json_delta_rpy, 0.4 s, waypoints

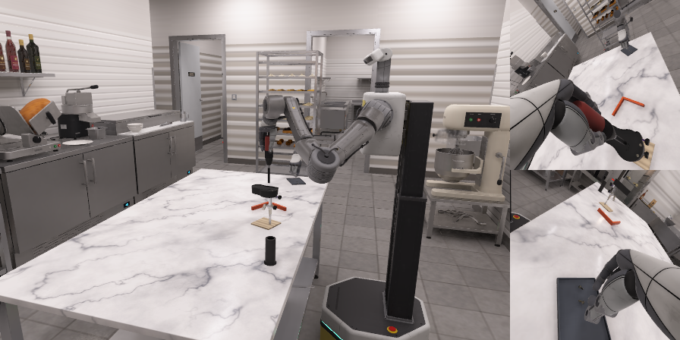R 525 -476 805, 0 0 -100, 17 99 0, 3, tips 17 37 122, 19 65 123, 7 47 80, -11 43 72. L 522 276 1124, 0 0 -100, -50 87 0, 28, tips 15 -30 134, 24 -75 136, 6 -75 135, -11 -68 131. Base. Camera 136 1793 1424, 28 -93 -24, -96 -29 0

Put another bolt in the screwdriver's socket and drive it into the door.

{"right": {"position": {"x": 0.3, "y": -0.1, "z": 0.2}, "rotation": {"roll": -0.2, "pitch": -0.2, "yaw": 0.1}, "thumb": {"thumb_x": 0.1, "thumb_y": -0.6, "thumb_z": -0.5}, "index": {"index_x": -0.1, "index_y": 0.1, "index_z": 0.0}, "middle": {"middle_x": 0.0, "middle_y": -0.3, "middle_z": 0.4}, "ring": {"ring_x": 0.0, "ring_y": 0.0, "ring_z": 0.1}}, "left": {"position": {"x": -0.2, "y": -0.2, "z": -2.8}, "rotation": {"roll": -0.1, "pitch": -0.1, "yaw": 0.0}, "grip": 0.13, "thumb": {"thumb_x": -4.5, "thumb_y": -40.0, "thumb_z": -19.0}, "index": {"index_x": -1.6, "index_y": 29.0, "index_z": -11.0}, "middle": {"middle_x": 0.8, "middle_y": 15.9, "middle_z": -5.9}}, "base": {"forward": 0.5, "left": -0.8, "turn_left": 0.0}}
